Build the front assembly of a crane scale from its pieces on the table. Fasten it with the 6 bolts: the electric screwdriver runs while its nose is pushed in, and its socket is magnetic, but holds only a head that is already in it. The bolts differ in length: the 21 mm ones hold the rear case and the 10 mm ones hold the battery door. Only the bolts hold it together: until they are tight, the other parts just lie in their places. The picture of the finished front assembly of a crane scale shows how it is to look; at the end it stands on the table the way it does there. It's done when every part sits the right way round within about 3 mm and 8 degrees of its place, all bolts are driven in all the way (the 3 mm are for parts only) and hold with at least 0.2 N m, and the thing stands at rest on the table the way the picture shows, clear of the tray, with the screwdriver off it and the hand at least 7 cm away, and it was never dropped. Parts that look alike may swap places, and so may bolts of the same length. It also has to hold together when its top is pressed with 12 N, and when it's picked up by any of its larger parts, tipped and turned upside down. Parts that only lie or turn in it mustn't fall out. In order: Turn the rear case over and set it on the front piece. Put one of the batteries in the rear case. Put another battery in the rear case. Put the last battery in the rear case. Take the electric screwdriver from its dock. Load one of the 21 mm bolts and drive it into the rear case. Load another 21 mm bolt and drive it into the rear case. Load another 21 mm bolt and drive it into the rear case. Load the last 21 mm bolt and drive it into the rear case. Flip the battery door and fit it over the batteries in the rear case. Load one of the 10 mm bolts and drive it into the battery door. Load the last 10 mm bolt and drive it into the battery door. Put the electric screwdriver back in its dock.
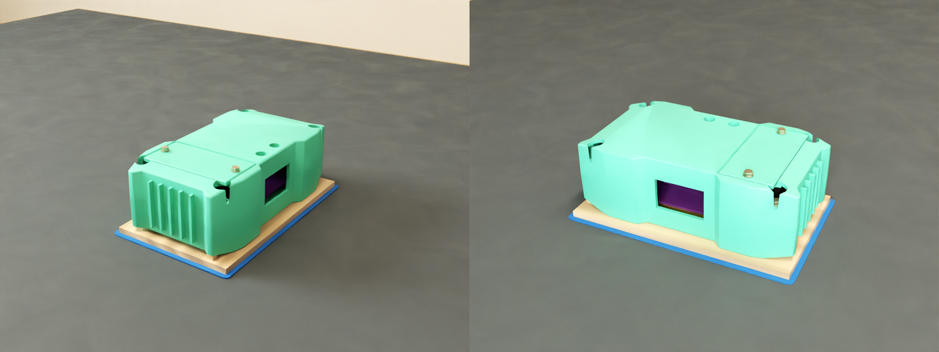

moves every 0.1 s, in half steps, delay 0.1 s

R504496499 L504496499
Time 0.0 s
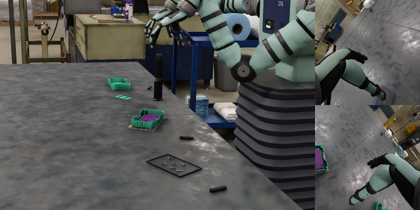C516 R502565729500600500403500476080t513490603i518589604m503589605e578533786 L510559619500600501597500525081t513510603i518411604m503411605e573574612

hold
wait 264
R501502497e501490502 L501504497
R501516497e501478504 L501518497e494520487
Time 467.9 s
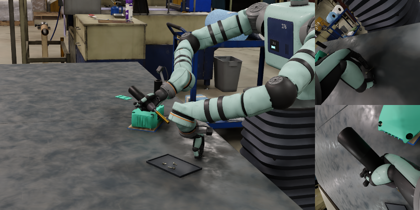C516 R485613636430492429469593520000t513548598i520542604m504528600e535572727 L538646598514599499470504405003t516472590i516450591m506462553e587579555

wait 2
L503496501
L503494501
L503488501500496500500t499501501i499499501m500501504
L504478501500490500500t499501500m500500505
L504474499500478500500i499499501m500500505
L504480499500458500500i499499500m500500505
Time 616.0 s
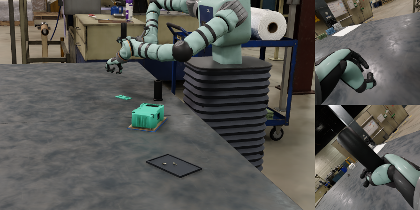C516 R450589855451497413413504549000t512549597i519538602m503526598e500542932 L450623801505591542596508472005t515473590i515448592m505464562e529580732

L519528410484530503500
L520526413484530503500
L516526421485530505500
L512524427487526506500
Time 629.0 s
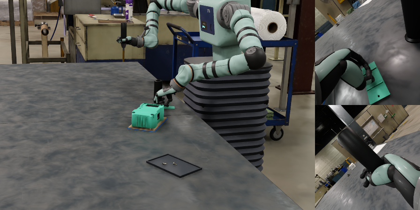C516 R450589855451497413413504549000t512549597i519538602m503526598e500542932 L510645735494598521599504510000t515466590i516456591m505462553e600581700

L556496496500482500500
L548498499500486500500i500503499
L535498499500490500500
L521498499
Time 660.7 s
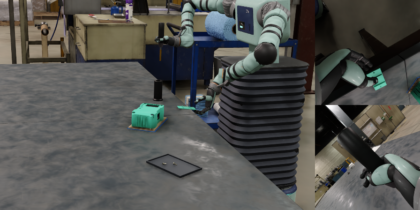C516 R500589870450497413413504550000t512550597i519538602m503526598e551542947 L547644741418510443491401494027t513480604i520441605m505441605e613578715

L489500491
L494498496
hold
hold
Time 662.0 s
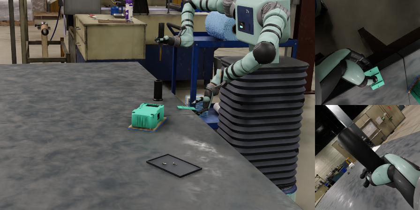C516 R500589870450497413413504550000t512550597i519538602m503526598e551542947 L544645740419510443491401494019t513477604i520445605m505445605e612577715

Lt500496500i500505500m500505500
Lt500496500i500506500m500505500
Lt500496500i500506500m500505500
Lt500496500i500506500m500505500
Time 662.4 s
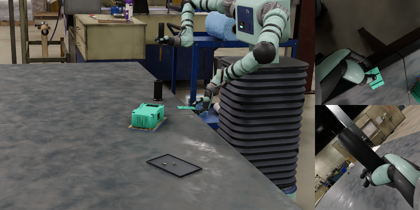C516 R500589870450497413413504550000t512550597i519538602m503526598e551542947 L544645740419510443491401494009t513472604i520451606m505451605e612577715

Lt500496500i500505500m500505500
Lt500495500m500504500
Lt500498499i499503499m500501499
Lt500494497i498504498m500502498
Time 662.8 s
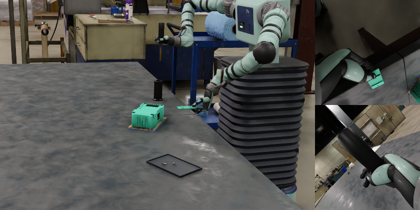C516 R500589870450497413413504550000t512550597i519538602m503526598e551542947 L544645740419510443491401494000t513469605i521456606m505456606e612577715

Lt501489496i498506498m500504497
Lt501488495m499505497
Lt501488496i498506497
Ri496489494 Li498507497m499506497
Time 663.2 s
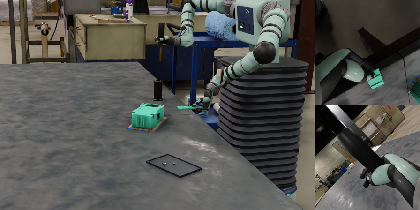C516 R500589870450497413413504550000t512550597i519538602m503526598e551542947 L544645740419510443491401494000t513467604i520457606m505456605e612577715

hold
Lm500505498
L502494499
Ri496490495 L502484499
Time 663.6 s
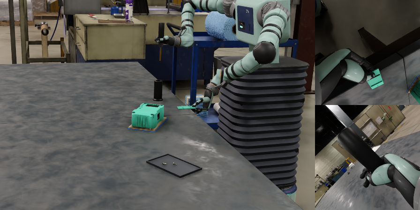C516 R500589870450497413413504550000t513550597i519538602m503526598e551542947 L544645740419510443491401494000t513467604i520457606m505456605e612577715

L502470499
Rt500512493 L501456502m500506497
Ri496490495 L500446500
L500444500
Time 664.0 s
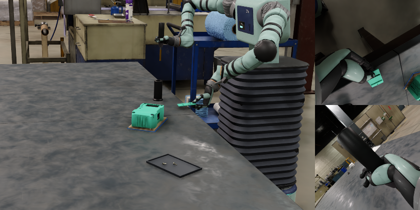C516 R500589870450497413413504550000t513550597i520538602m503526598e551542947 L544639740418511443491401494000t513467604i520458605m505456605e612574714

Ri496489494 L500448500
Ri496488493 L500458500e496474493
Ri496487493 L502472499
L502486499
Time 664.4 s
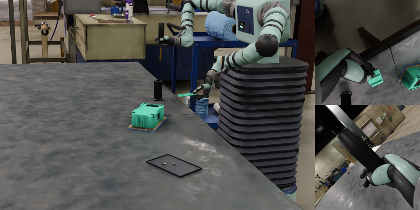C516 R500589870450497413413504550000t512550597i519538602m503526598e551542947 L544628740418511443491401494000t513467604i520458605m506456605e612568711

hold
hold
Ri496487493
hold
hold
Ri496488493m500498499
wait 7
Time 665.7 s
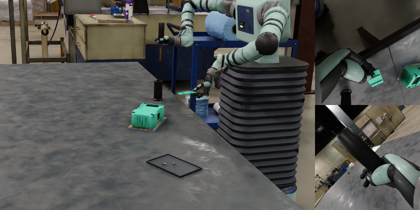C516 R500589870450497413413504550000t512550597i519537602m503526598e551542947 L544627740418510443491401494000t513467604i520458605m506456605e612568711

hold
Ri497490494
Lt502489497
Ri497489494m499497498 Li499506498
Ri497488494 Lt502489496
hold
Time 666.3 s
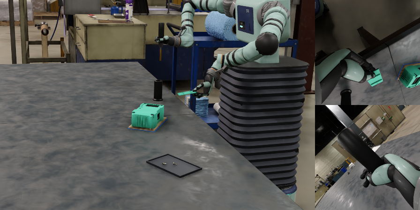C516 R500589870450497413413504550000t512550596i518537602m503526598e551542947 L544627740418510443491401494000t513467604i521458606m506456605e612568711

Ri496487493
hold
Ri496488493
Ri496489494
Ri496490495
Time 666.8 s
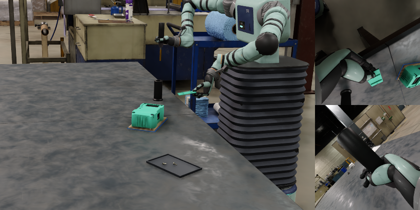C516 R500589870450497413413504550000t512550596i519538603m503526598e551542947 L544627740418510443491401494000t513467604i521458606m506456605e612568711

Rm499497497
Rt501512493i496490495
Ri496490495
Rm500498499
Ri496489493
Ri496487492
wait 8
Rm499497498
Ri497489494 Lt502489496
hold
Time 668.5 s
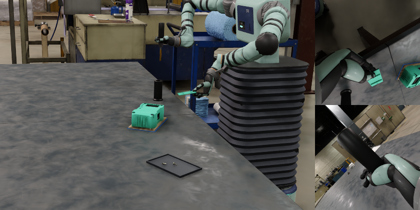C516 R500589870450497413413504550000t512550596i518537601m503526598e551542947 L544627740418510443491401494000t513467604i521458606m506456605e612568711

Rm499497497
L502492499
L502478499
Rm499498499 L503466501
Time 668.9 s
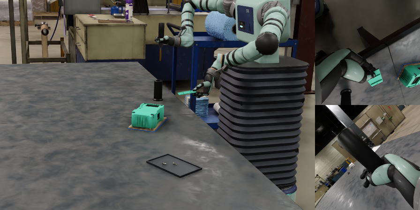C516 R500589870450497413413504550000t512550596i518537602m503525597e551542947 L544626740418510443491401494000t513467604i521458606m506456605e612567711

L504464499
L502468499
Rm499497497 L502480499
hold
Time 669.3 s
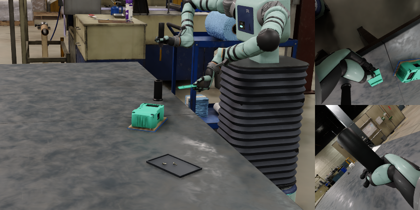C516 R500589870450497413413504550000t512550596i518537602m503526598e551542947 L544619740418511443491401494000t513467604i521458606m506456605e613563710

hold
Rm500498499
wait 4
B502503500
B506510500
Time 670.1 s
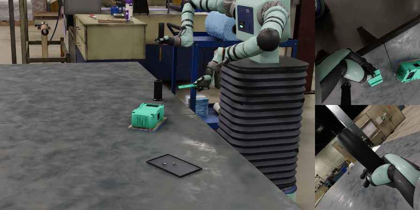C516 R500589870450497413413504550000t512550596i518537602m503526598e551542947 L544619739418510443491401494000t513467604i521458606m506456605e613563709

B511519500
L499502492 B515527500
B520535500
B524542500
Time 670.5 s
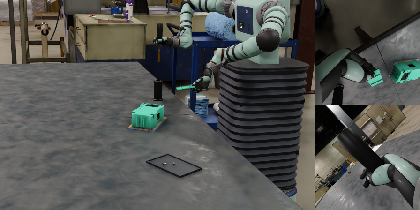C516 R497589860450497413413504550000t512550596i518537602m503526598e548542938 L541619729419510443491401494000t513467604i521458606m506456605e611563701

B527547499
B530552499
B532555500
B533557500
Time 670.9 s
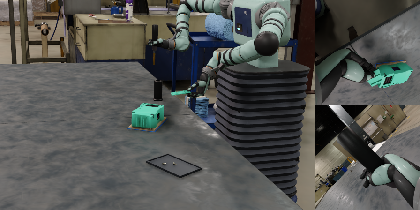C516 R490589836450497413413504550000t512550596i518537602m503526598e542542916 L534619705418510443491401494000t513467604i521458606m506456605e604563678

B533558500
B533558500
B532556499
B531553499
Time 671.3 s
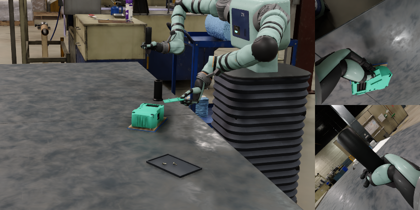C516 R483589807450497413413504550000t512550596i518537602m503526598e535542888 L527619677418511443491401494000t513467604i521458606m506456605e596563650

Ri497489494 B528549500
B525543500
B521537500
B517530500
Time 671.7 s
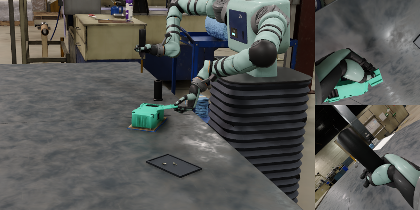C516 R476589784450498414414504550000t512550596i518537602m503526598e528542864 L520620653418511443491401494000t513467604i521458606m506456605e590563626

B512521500
B507513500
hold
hold
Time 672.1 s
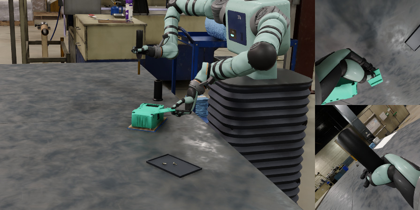C516 R474589775450498414414504550000t512550596i518537602m503526598e526542853 L518620644418511443491401494000t513467604i521458606m506456605e587563615

hold
hold
hold
hold
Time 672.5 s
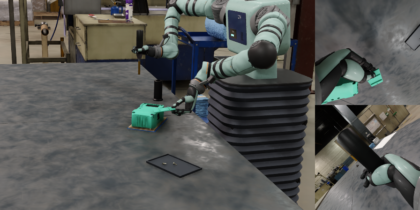C516 R474589776450497414414504550000t512550596i518537602m503526598e525542852 L518619645418510443491401494000t513467604i521458606m506456605e587563615

hold
hold
hold
hold
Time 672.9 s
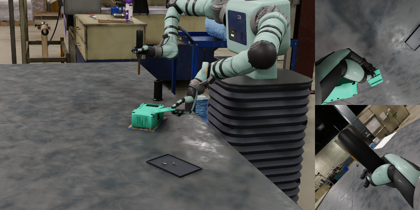C516 R474589775450497414413504550000t512550596i518537602m503526598e525542852 L518619645418510443491401494000t513467604i521458606m506456605e587563615

hold
hold
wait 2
L501496504504498501500
Rt502512493 L501494508515496499500
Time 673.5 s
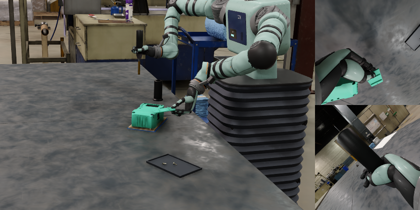C516 R474589775450497414413504550000t512550596i518537602m503526598e525542852 L518619645418511443491401494000t513467604i521458606m506456605e587563615

L499492515527492498500
L497490522541488495500
L496486527549486496500
L497486528551486496500
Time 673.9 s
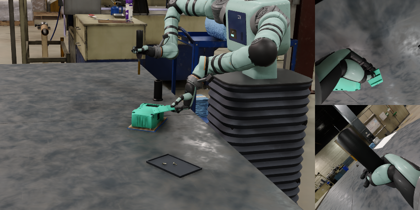C516 R474589775450497414413504550000t512550596i518537602m503526598e525542852 L517619649423526442491405469000t513467604i521458606m506456605e587561614

L498486526551486496500
L498488526553486495500
L498488526553486495500
L498488526551486496500
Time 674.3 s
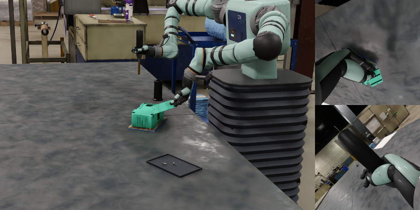C516 R474589776450497414413504550000t512550596i518537602m503526598e525542852 L516617655431551449493425434000t514467604i521458606m506457605e589555612

L498488526551486496500
L498488526553486495500
L498490526553486495500
L496490527554486497500
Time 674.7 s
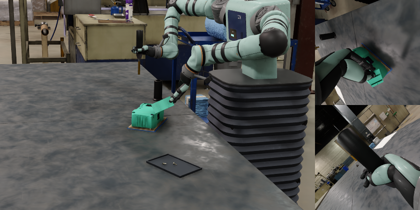C516 R474589775450497413413504550000t512550596i518537602m503526598e525542852 L516616661438570465500456410000t514467604i521458606m506457605e593552611

L497490524554486497500
L497490522553484495500
L497492524551484496500
L498492526551486496500
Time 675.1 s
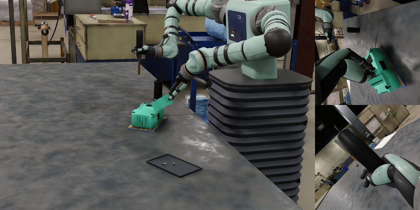C516 R474589775450497413413504550000t512550596i518537602m503526598e525542852 L515614668443582489511494401000t514467604i521458606m506457605e596552610

L498492526551486496500
L495492525552484498500
L497492524552484498500
L500492525552486498500
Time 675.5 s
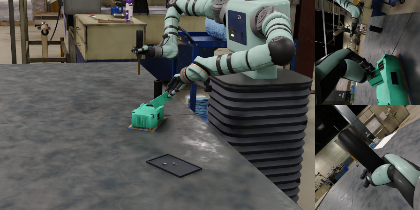C516 R474589775450497413413504550000t512550596i518537602m503526598e525542852 L513613674446583515523532408000t514467604i521458606m506457605e600559611

L500494527552486498500
L500494527553486495500
L500494525553486495500
L500496525552484498500e538604565
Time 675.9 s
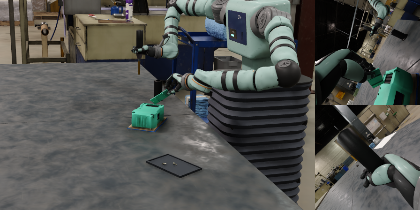C516 R474589775450497413413504550000t512550596i518537602m503526598e525542852 L513612680446573541534563430000t514467604i521458606m506457605e608578616

L501498523546486498500e537600574
L502498518537488498500
L502498514525492498500e516552549
L502498508513496500500
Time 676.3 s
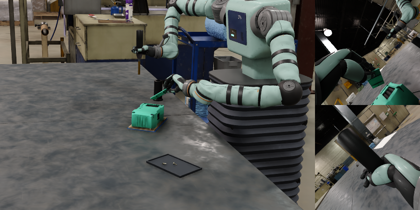C516 R474589776450497413413504550000t512550596i518537602m503526598e525542852 L513611685442559556541581457000t514467604i521458606m506457605e615597630

hold
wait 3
Lt501489496
hold
Lm499505498
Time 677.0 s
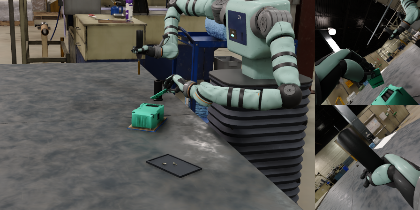C516 R474589776450497414413504550000t512550596i518537602m503526598e525542852 L513611685442557558541582460000t514467604i521458606m506457605e617601634

hold
hold
hold
hold
hold
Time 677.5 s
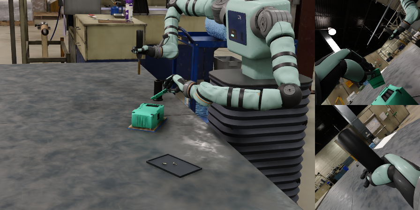C516 R474589776450497414413504550000t512550596i518537602m503526598e525542852 L512611685442557558541582460000t514467604i521458606m505457605e617601634

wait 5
L502506499500502500500
L502518499
L499526498498502501500
L497528499498504501500
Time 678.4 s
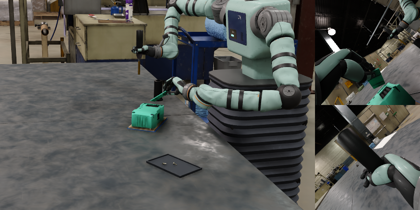C516 R474589776450497414413504550000t512550596i518537602m503526598e525542852 L512614685442557558541582460000t514467604i521458606m505457605e617602635

L500524500
L502518499e498514520
L503514501
L503514501
